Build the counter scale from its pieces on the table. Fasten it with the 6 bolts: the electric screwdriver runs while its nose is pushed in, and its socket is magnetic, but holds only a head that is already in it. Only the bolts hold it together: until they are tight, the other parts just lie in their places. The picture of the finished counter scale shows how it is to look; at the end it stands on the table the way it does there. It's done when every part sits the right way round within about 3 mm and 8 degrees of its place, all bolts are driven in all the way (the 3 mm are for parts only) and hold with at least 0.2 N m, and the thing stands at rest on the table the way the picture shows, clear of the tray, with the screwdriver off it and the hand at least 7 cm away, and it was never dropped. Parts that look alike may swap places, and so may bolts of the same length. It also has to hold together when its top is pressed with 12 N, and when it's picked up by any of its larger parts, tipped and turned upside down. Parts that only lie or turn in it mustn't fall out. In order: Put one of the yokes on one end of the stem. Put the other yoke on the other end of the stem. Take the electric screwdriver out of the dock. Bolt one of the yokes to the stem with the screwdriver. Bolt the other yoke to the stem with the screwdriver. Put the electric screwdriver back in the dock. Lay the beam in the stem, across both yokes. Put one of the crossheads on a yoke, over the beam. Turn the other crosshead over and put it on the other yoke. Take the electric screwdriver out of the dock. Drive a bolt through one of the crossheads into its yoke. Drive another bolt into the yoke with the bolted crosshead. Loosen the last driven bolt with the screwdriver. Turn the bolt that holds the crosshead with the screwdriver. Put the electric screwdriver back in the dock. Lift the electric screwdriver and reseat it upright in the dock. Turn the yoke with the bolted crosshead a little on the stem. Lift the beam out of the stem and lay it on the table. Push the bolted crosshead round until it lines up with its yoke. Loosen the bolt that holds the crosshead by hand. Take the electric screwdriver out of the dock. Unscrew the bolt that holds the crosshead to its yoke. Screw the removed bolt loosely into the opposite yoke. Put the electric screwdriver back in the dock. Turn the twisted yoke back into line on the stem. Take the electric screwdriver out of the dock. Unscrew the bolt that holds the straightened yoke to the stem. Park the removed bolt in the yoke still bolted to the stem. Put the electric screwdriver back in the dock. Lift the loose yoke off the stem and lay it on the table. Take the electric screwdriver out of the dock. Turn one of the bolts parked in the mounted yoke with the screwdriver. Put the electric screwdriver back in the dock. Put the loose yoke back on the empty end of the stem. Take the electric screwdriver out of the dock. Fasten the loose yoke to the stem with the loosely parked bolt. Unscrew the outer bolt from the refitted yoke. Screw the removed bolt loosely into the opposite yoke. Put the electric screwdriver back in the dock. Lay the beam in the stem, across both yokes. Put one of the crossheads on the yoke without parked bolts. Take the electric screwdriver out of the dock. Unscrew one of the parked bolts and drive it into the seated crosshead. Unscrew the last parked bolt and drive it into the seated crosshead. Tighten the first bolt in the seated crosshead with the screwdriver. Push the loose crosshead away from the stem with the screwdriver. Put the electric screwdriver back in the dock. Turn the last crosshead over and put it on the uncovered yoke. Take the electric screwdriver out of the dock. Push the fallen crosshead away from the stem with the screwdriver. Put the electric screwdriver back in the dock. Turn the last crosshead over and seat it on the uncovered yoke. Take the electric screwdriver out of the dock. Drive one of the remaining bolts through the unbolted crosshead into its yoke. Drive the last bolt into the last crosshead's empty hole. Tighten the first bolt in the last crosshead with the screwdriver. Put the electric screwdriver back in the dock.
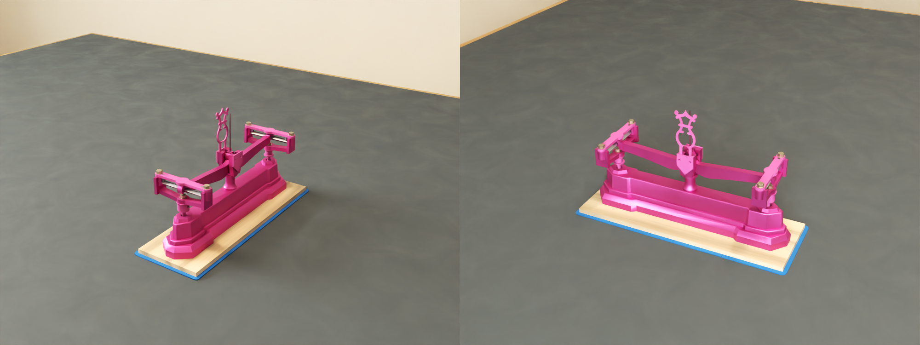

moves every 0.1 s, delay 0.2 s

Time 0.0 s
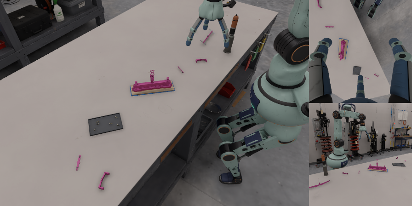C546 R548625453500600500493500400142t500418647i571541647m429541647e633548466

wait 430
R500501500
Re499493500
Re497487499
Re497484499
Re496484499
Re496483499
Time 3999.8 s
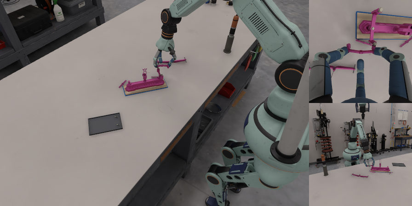C546 R506693503484598491403486518044t500460647i534522646m492505640e564577460

Rt499518495
Rt499518495
Rt499518495
Rt499518495
Rt499518495
Rt499518495
Rt499518495
Rt499518495
Rt499518495
Rt499518495
Rt499518495
Rt499518495
Rt499518495
Rt499518495
Rt499518495
Rt499518495
Rt499518495
Rt499518495i483479492
Rt499518495
Rt499518495
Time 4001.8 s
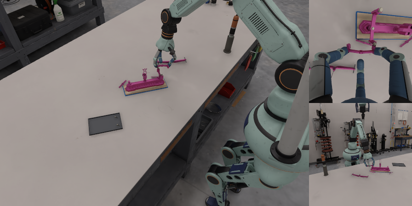C546 R506693503484598491403486518044t500460646i534522646m492505640e564577460

Rt499518495
Rt499518495i483479493
Rt499518495
Rt499518495
Rt499518495
Rt499518495
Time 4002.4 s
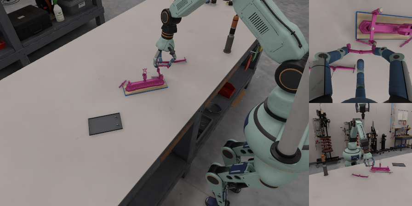C546 R506693502484598491403486518044t500460646i533522646m492505640e564577460

Rt499518495
Rt499518495
Rt499518495
Rt499518495
Rt499518495
Rt499518495
R500500499t499518495
Rt499518495
Rt499518495
R501500499t499518495
Rt499518495
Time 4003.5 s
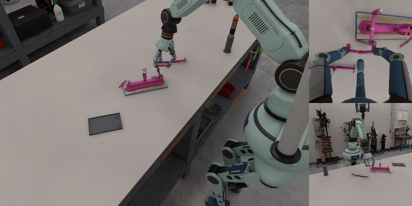C546 R506693502484598491403486518044t500460646i533522646m492505640e564577460

Rt499518495
R500501500t499518495
Rt499518495
Rt499518495
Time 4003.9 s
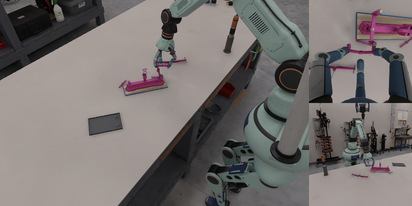C546 R506693502484598491403486518043t500460646i532523646m492505640e564577460

Rt499518495i485478492
Rt499518495i485478493
Rt499518495
Rt499518495i486478493
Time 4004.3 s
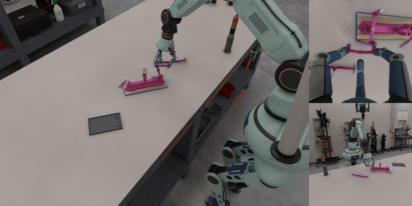C546 R506693502484598491403486518043t500460646i532523646m492505640e564577460

Rt499518495
Rt499518495
Rt499518495
Rt499518495
